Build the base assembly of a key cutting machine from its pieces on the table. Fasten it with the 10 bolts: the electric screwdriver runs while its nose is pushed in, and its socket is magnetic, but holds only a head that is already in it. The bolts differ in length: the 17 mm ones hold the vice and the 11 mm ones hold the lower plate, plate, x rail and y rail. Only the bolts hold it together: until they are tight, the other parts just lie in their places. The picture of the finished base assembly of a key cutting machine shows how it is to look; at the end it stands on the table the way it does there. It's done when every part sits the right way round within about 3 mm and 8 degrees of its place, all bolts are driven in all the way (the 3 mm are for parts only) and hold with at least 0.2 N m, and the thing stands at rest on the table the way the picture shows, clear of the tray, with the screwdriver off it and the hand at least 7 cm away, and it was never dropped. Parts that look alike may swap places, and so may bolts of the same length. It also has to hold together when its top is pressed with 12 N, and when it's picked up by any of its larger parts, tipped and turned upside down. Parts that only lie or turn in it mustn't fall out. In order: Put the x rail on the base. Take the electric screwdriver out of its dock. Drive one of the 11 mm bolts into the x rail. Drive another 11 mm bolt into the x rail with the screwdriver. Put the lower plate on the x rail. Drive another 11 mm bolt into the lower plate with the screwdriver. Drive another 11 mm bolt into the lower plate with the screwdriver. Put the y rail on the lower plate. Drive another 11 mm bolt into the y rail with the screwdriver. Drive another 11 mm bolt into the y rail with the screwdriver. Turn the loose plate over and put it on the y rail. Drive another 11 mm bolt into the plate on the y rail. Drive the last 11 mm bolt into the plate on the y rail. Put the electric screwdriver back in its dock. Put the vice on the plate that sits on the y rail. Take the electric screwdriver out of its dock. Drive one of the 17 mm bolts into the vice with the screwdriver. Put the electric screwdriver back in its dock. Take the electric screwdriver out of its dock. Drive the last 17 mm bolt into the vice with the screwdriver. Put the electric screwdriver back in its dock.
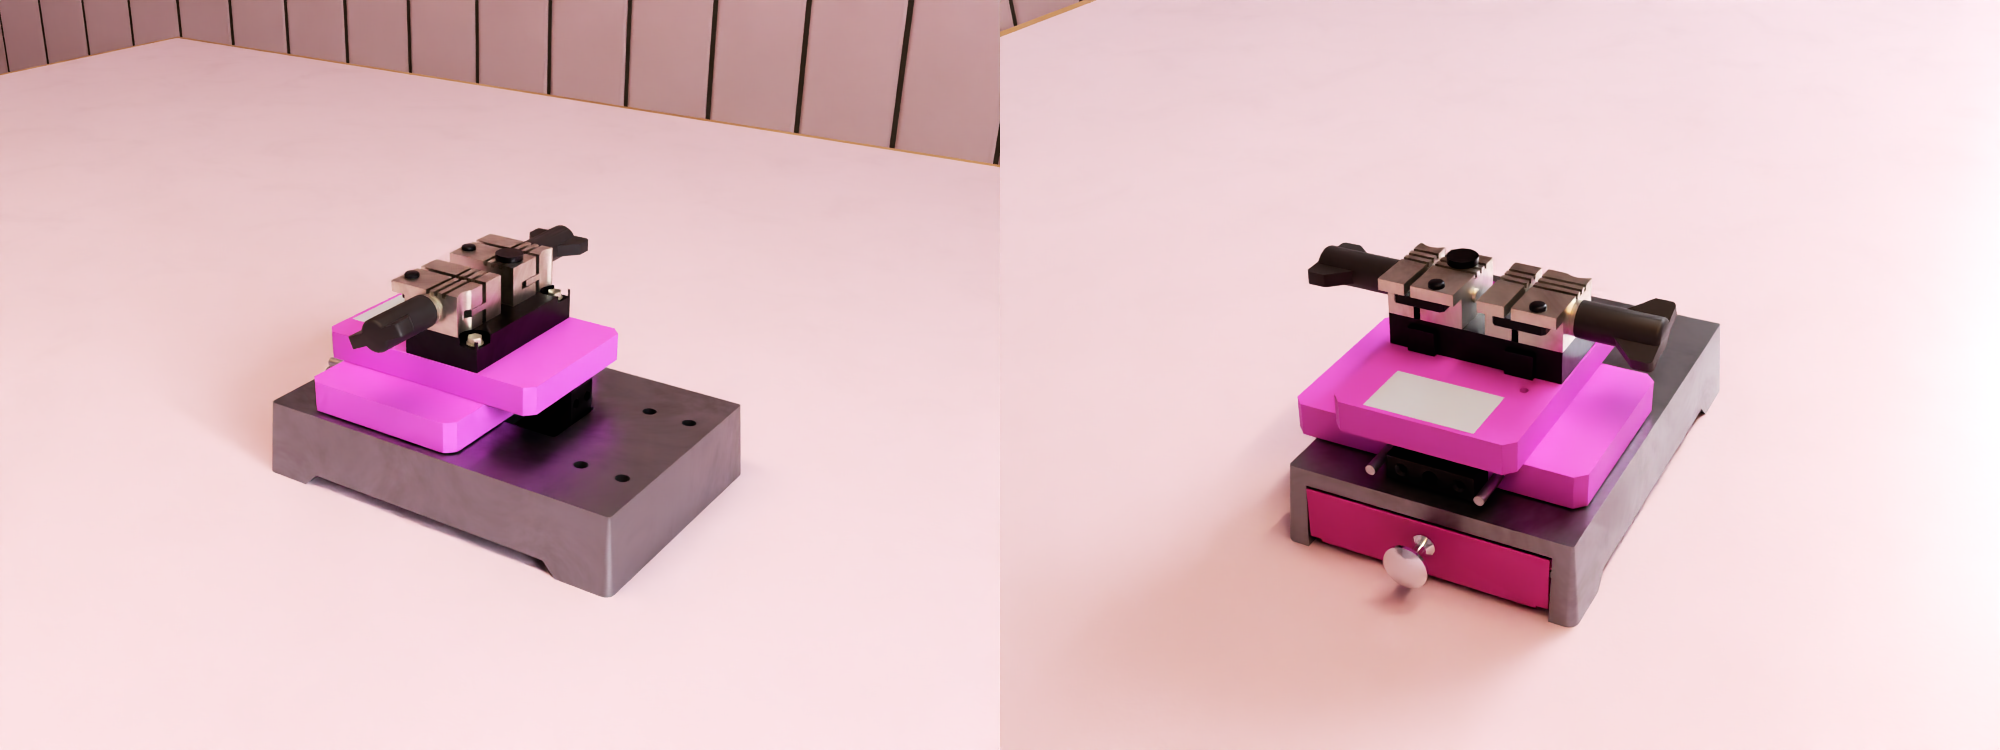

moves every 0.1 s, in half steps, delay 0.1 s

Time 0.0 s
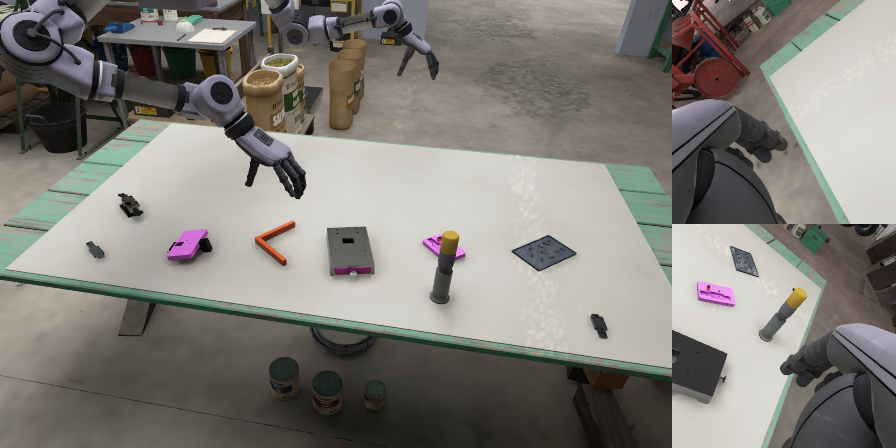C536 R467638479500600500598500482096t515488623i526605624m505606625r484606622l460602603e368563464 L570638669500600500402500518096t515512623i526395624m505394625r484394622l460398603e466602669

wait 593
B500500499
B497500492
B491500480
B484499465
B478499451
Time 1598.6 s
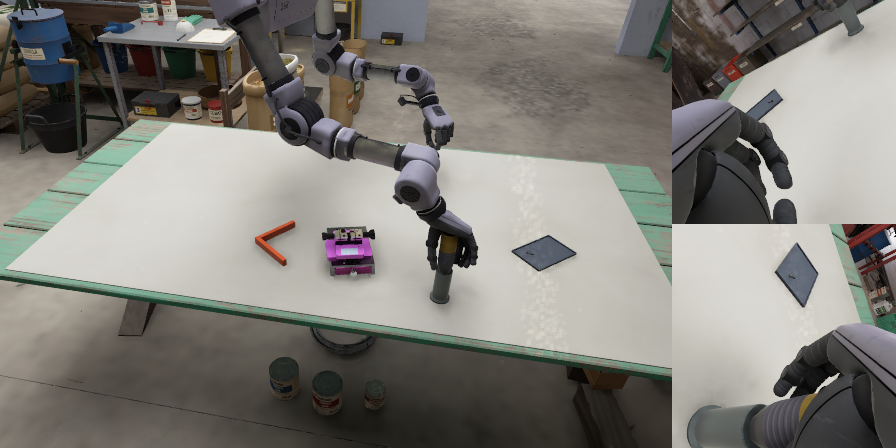C536 R565681466502594466591512539050t515514624i523580626m505579626r486579622l465581610e479617516 L580678604507598484459517590001t516465608i522442610m505457574r489460566l473462559e493624662

Rt500504500i500495500m500495500r500495500l501497500
Rt500504500i500495500m500495500r500495500l501497500
Rt500504500i499495500m500494500r500495500l501497500
Rt500504500i499495500m500494500r500495500l501497500
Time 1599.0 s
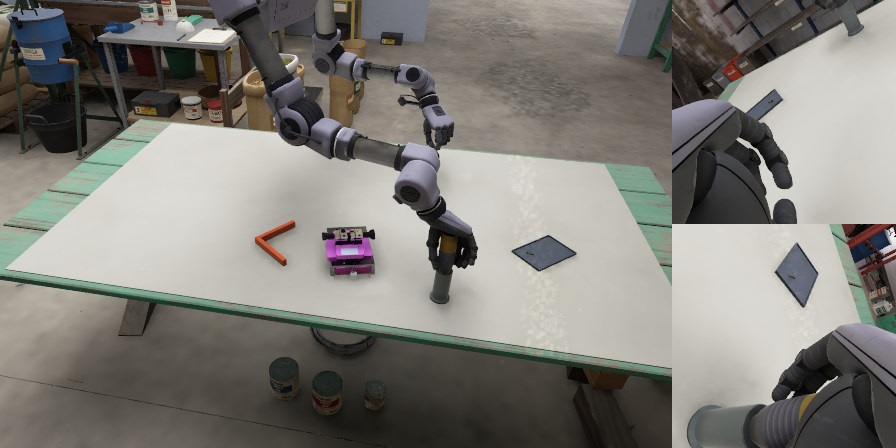C536 R565681466502594466591512539039t515519624i523573626m505573626r487573622l466577610e479617516 L580678604507598484459517590001t516465608i522442610m505457574r489460566l473462559e493624662

Rt500504500i499494500m500494500r500495500l501497500
Rt500499500i499494500m500494500r500495500l501497500
Ri499494500m500494500r500495500l501497500
Rt501506499i500496499m500498499r501494500l501495500
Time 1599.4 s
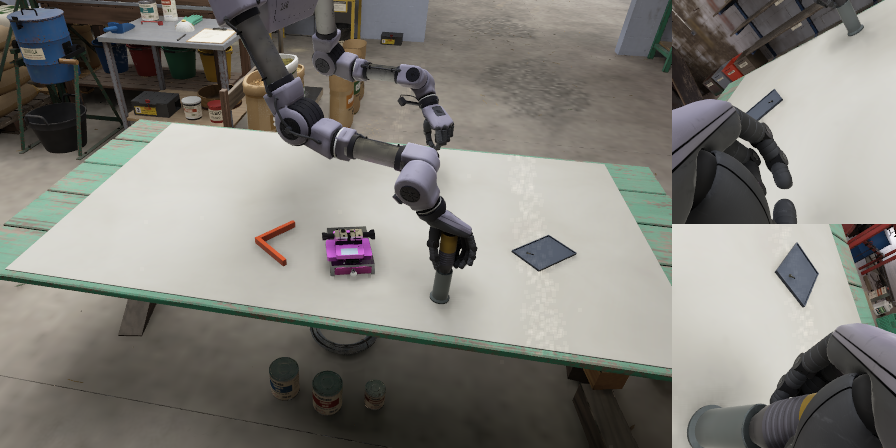C536 R565681466502594466591512539031t515521625i522568626m505566626r487567622l467573610e479617516 L580678604507598484459517590001t516465608i522442610m505457574r489460566l473462559e493624662

Rt502524494i499490496m500496497l502493500
R498500500t504539486i499483493m500492496l502491500
Rt505542483i498479492m500489496
Ri498477492m500488496r500499500
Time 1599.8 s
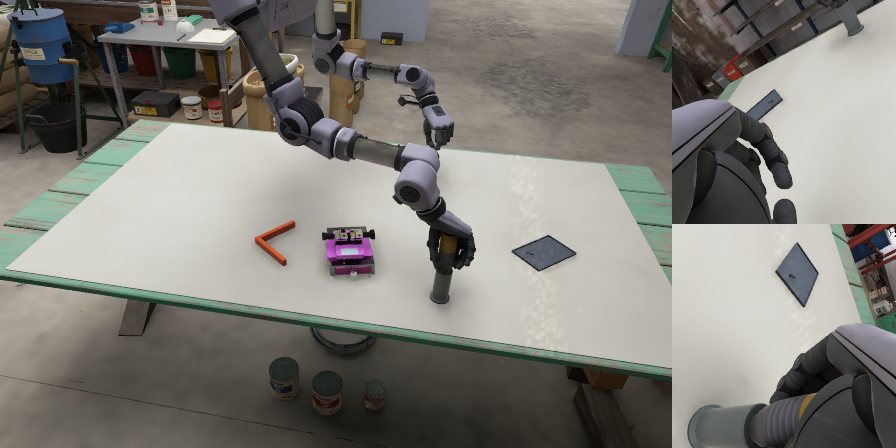C536 R565681466502594466591513539027t515524624i522567625m505565625r488561622l468565610e479618516 L580678604507598484459517590001t516465608i522442610m505457574r489460566l473462559e493624662

Rt505539484l500498500
Rm500488495
hold
Rt506539483
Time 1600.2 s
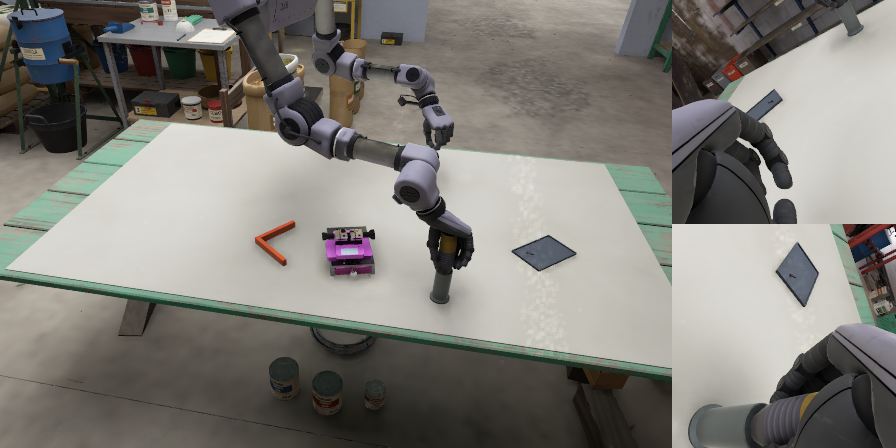C536 R565681466502594466591513539026t514525624i522567625m505565625r488560622l469561610e479618516 L580678604507598484459517590001t516465608i522442610m505457574r489460566l473462559e493624662

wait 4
R502496501
R500490502
R500478502
R502466500
R503450497i498476491
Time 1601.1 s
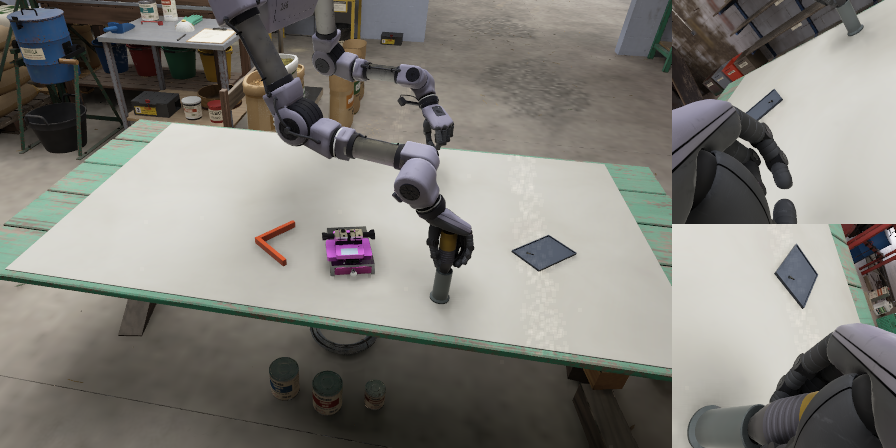C536 R565679467502594466591513539026t515525624i522567626m505565625r488560622l469561610e478618516 L580678604507598484459517590001t516465608i522442610m505457574r489460566l473462559e493624662

R503438495498500500500
R501430498
R501426498
R503428497
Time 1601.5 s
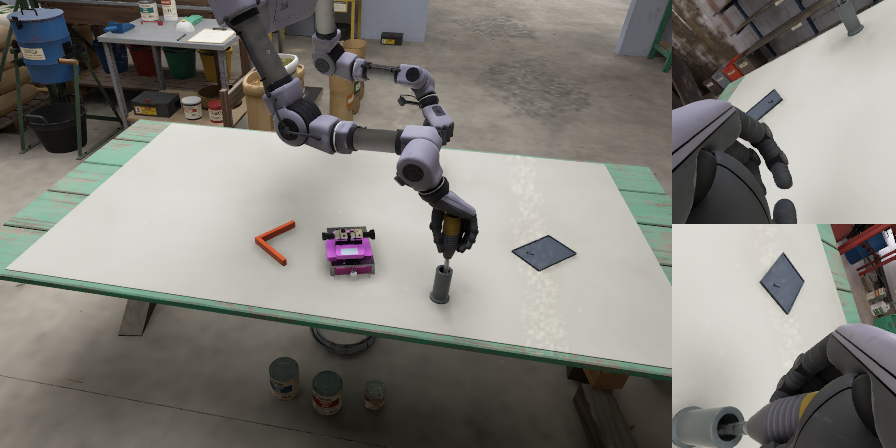C536 R565667466502594465591513539026t515525624i522567626m505565625r488560622l469561610e478618517 L580678604507598484459517590001t516465608i522442610m505457574r489460566l473462559e493624662

R504436499
R500452502
R498470500
hold
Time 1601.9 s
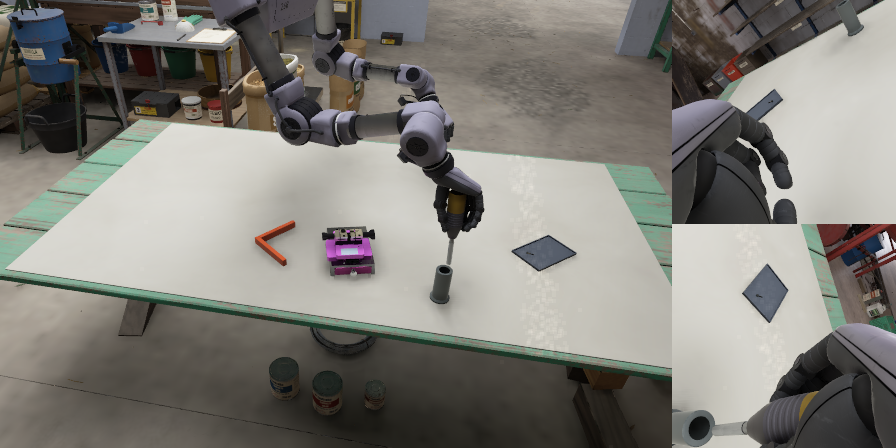C536 R565654466502594465591513539026t515525624i522567626m505565625r488560622l469561610e479617516 L580678604507598484459517590001t516465608i522442610m505457574r489460566l473462559e493624662

R500494498
Rt505538484
hold
hold
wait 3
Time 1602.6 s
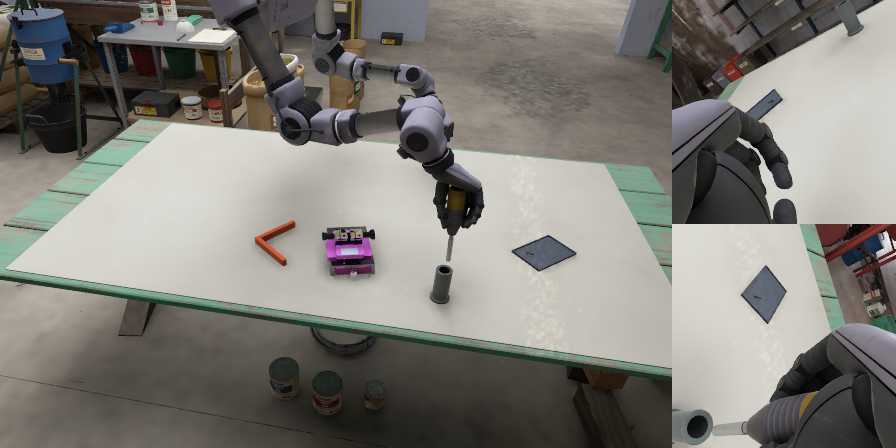C536 R565652466502594465591513539026t515525624i522567626m505565625r488560622l469561610e479617516 L580678604507598484459517590001t516465608i522442610m505457574r489460566l473462559e493624662

hold
hold
hold
hold
hold
hold
hold
hold
hold
hold
Rt504538484
hold
hold
hold
hold
hold
hold
hold
hold
hold
hold
Rt505538484
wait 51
Ri498475490
hold
hold
hold
hold
hold
hold
hold
hold
hold
hold
hold
hold
hold
hold
hold
hold
hold
hold
hold
hold
hold
hold
hold
hold
hold
hold
hold
hold
hold
hold
hold
hold
hold
hold
hold
hold
hold
hold
hold
hold
hold
hold
hold
hold
hold
hold
hold
B501501497
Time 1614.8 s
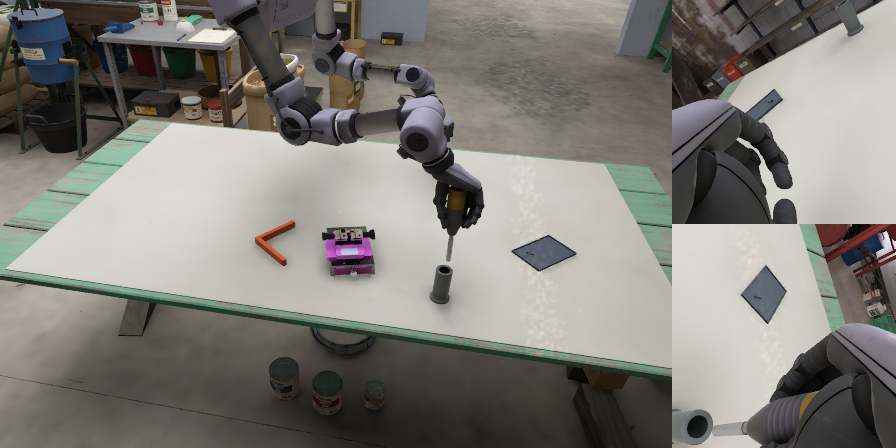C536 R565652466502594465591513539026t515525624i522567625m505565625r488560622l469561610e479617516 L580678604507598484459517590001t516465608i522442610m505457574r489460566l473462559e493624662

B507506488
B515514474
B523521459
B530527446
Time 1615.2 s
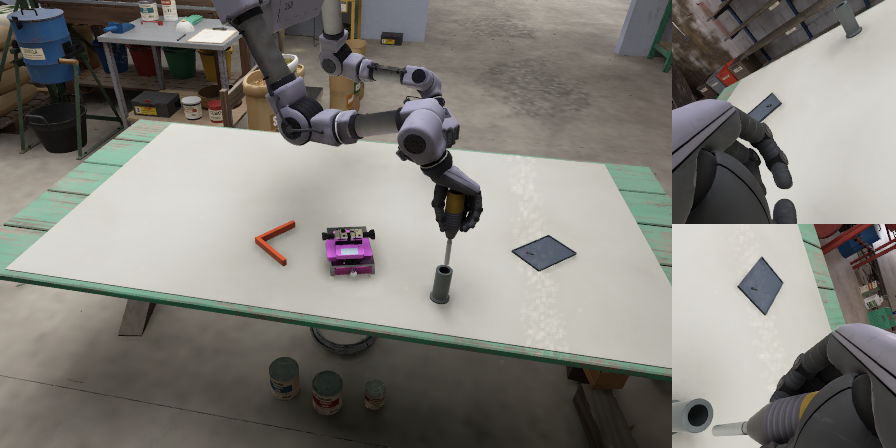C536 R563652462500594465593513534026t515525624i522567625m505565625r488560622l469561610e480617516 L585678599506598484464517592001t516465608i522442610m505457574r489460566l473462559e500624661

B535531438
B539534430
B541536427
B542536427
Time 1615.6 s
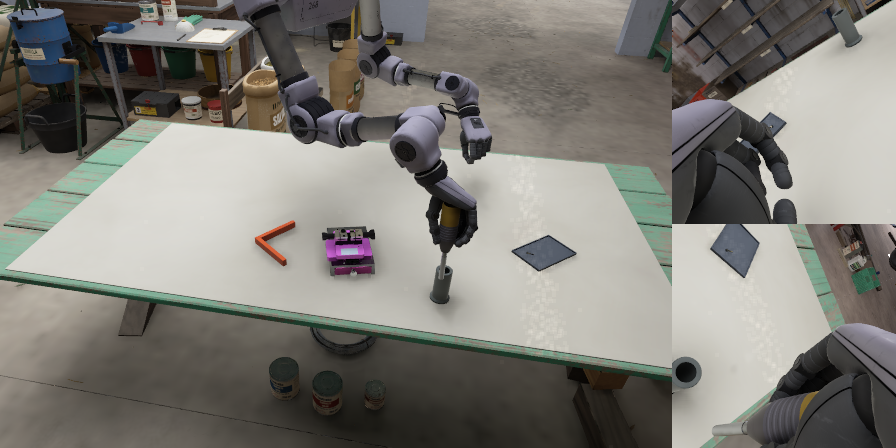C536 R557652449493594466598513516026t515525624i522567625m505565625r488560622l469561610e486617518 L606678579503598483482517597001t516465608i522442610m505457574r489460566l473462559e531624657

B541534430
B536530438
B530526447
B523521458
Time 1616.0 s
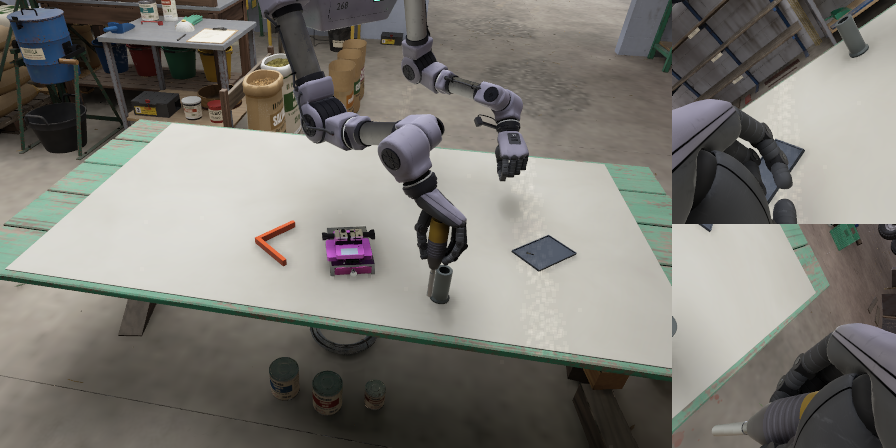C536 R549652436487594468599513496026t515525624i522567625m505565625r488560622l469561610e493617518 L622678553500598483502517598001t516465608i522442610m505457574r489460566l473462559e566624644

B515514471
B507507486
hold
hold
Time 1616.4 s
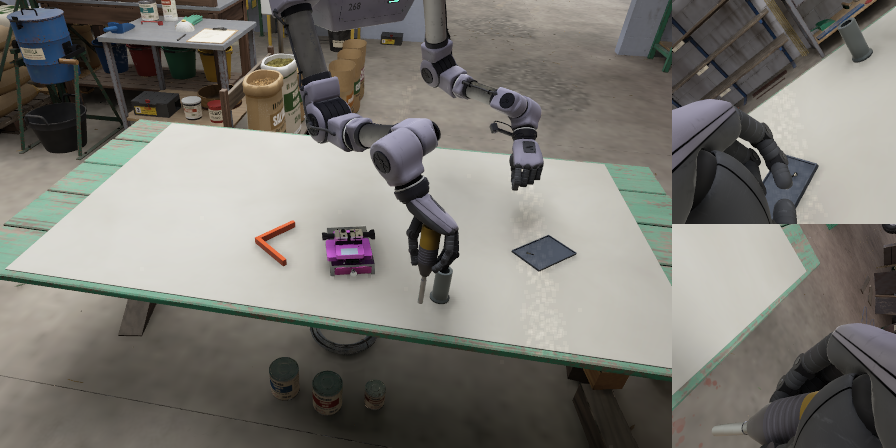C536 R545652432484594469598513488026t515525624i522567625m505565625r488560622l469561610e496617518 L627678543498598483509517598001t516465608i522442610m505457574r489460566l473462559e581624637

hold
hold
hold
hold
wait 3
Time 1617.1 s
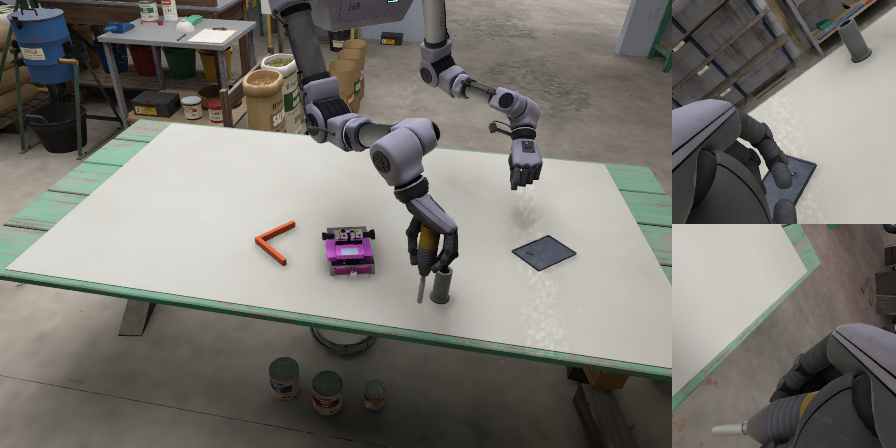C536 R545652432484594469598513489026t515525624i522567625m505565625r488560622l469561610e496617518 L626678544498598483509517598001t516465608i522442610m505457574r489460566l473462559e580624637

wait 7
R501498504500498500500 L501502496
R499496513501492498500 L503508487502498500500
R499496529503486493500 L508516472504494501500
R497494548504476491500 L512526452506488501500
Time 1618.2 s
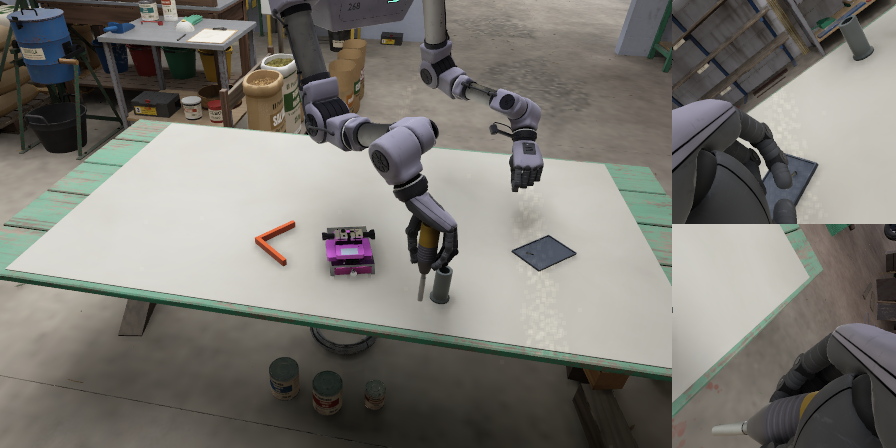C536 R545652434487594469599512493026t515525624i522567625m505565625r488560622l469561610e495618519 L627679542499599484508516598001t516465608i522442610m505457574r489460566l473462559e580624635

R497494566506466488500 L516534437508486500500
R498492579505458485500 L518540426511484502500
R497494585502454483500 L519542422513482501500
R496496591502452481500 L519542415512482499500
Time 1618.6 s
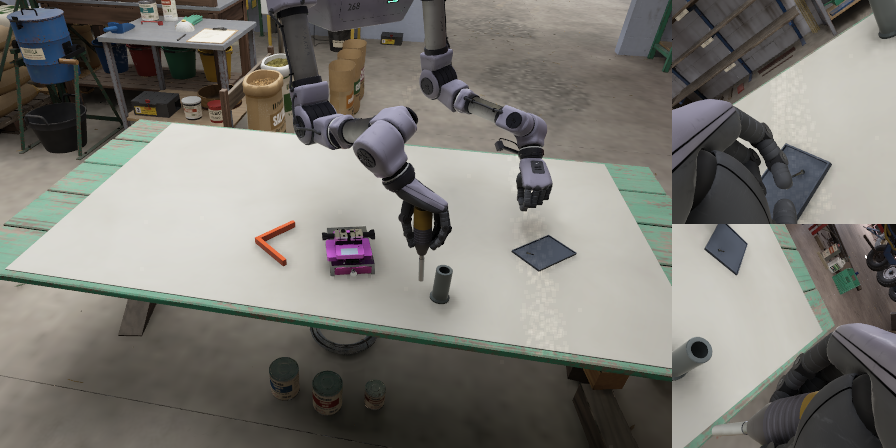C536 R545651449504595470598502519026t515525624i522567625m505565625r488560622l469561610e488622525 L630687529498599490497510599001t516465608i522442610m505457574r489460566l473462559e578627618

R495496594499452480500 L520540417512482497500
R495494595497452480500 L519536424510484498500
R496494589496456482500 L515528439508486498500
R498496579494462483500 L511520460505490497500
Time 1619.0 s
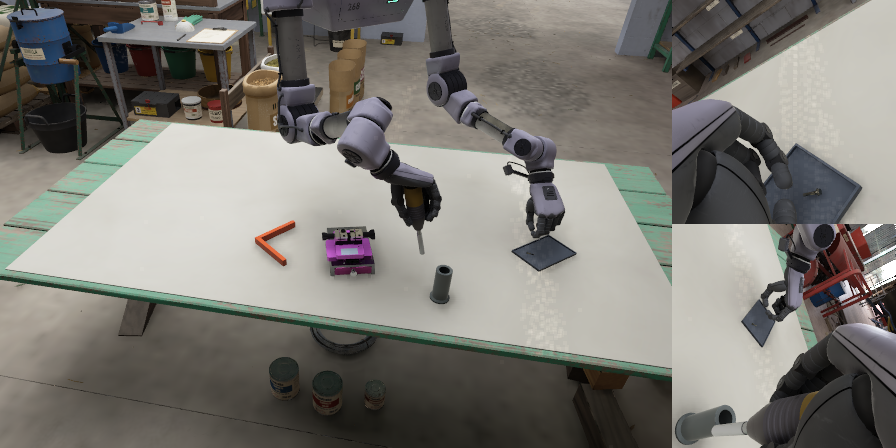C536 R545650469527592473585491552026t515525624i522567625m505565625r488560622l469561610e477626534 L634696512499600498485502599001t516465608i522442610m505457574r489460566l473462559e580624595

R498496562495470487500 L507512478503494497500
R497498542496478491500t505538485 L502506491
R499496523499488494500
L502500500
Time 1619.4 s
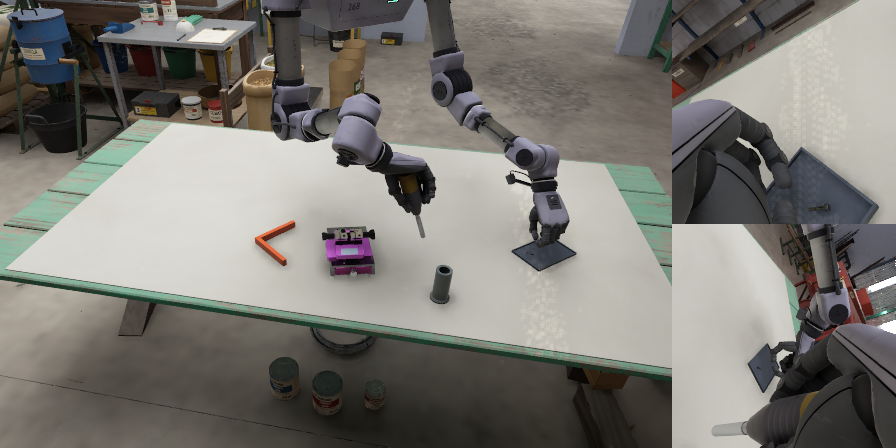C536 R545649481540588475572487568026t515525624i522567625m505565625r488560622l469561610e472627541 L636698508500600500481500598001t516465608i522442610m505457574r489460566l473462559e582621587

hold
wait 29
Rm500489496
L500502500
L498506500
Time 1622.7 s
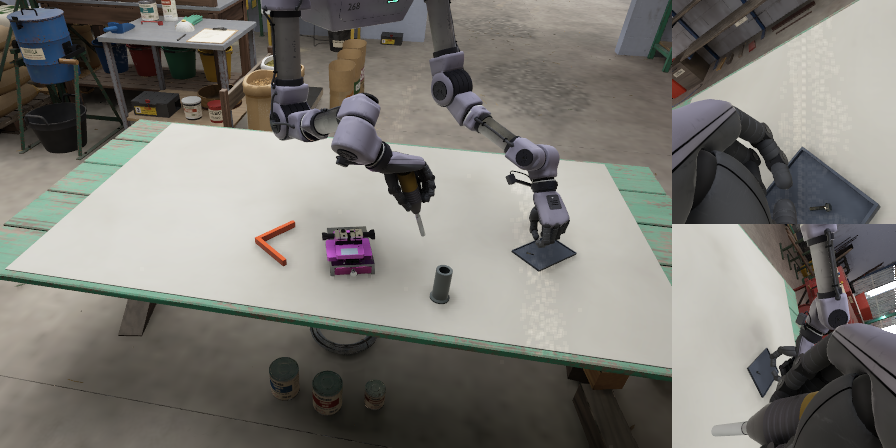C536 R545649482540588476572486568026t515525624i522567625m505565625r488560622l469561610e471628541 L636698508500600500481500598001t516465608i522442610m505457574r489460566l473462559e582621587

L496514499
L491526498
R500498500 L489532496
L491532496
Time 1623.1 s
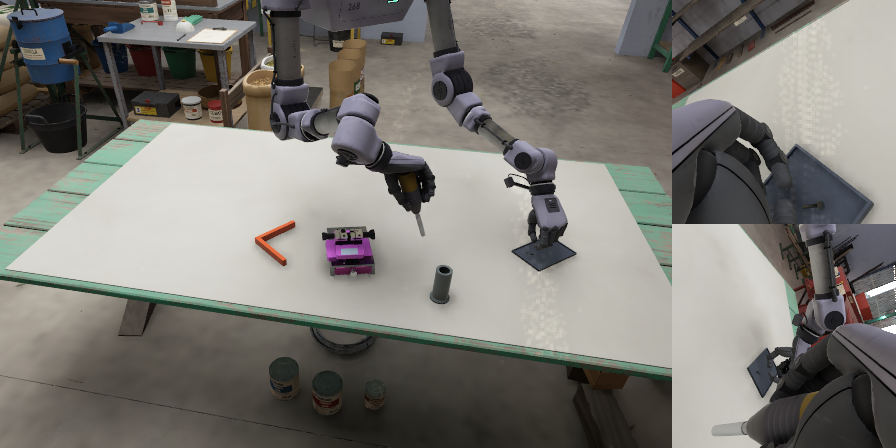C536 R545649482540588476572486568026t515525624i522567625m505565625r488560622l469561610e471628541 L635701508500600500481500598001t516465608i522442610m505457574r489460566l473462559e582621586

L495528497
L498524500
L498516500
L500510500
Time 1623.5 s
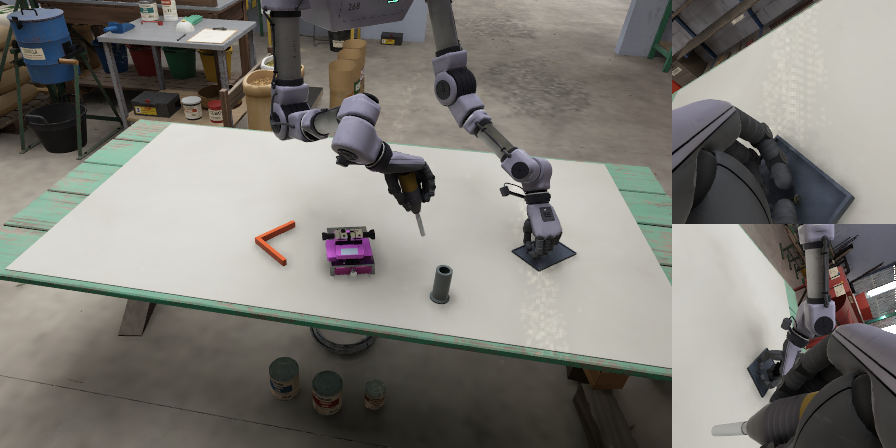C536 R545649482540588476572486568026t515525624i522567625m505565625r488560622l469561610e471628542 L634707508500600500481500598001t516465608i522442610m505457574r489460566l473462559e583619582

L500506500
L500502500500498500500
hold
hold
